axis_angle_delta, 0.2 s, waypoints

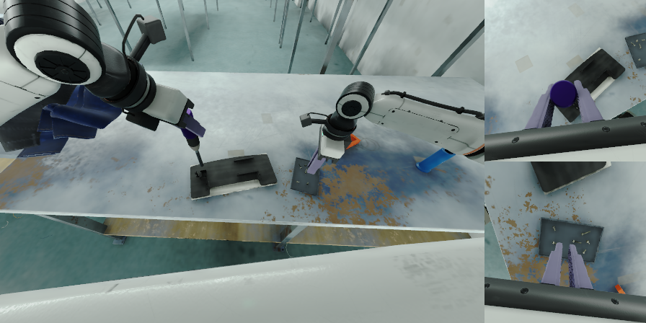R 425 -279 70, 0 1 -100, 91 -41 0, 13. L 461 85 251, 44 -25 -86, -50 -87 -1, 37. Base. Head -6 54. Camera 143 -8 532, 58 -6 -81, -10 -99 0

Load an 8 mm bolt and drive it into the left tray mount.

right position: -0.3 -0.1 -0.3; rotation: 0.00 0.00 -1.00 16.8
left position: 0.0 0.0 0.1; gripper: 2.7
base: 0.0 0.0 0.0
